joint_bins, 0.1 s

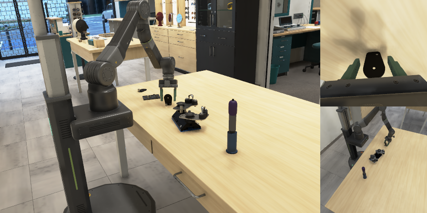R joints -28 57 90 -10 50 -17, 489 118 40, -20 -26 -95, 79 -61 0, 70. Torso joints 480. Base. Camera -254 -1373 619, 39 85 -35, 90 -44 -7

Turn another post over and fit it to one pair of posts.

126 134 119 125 145 131 162 128 128 128 128
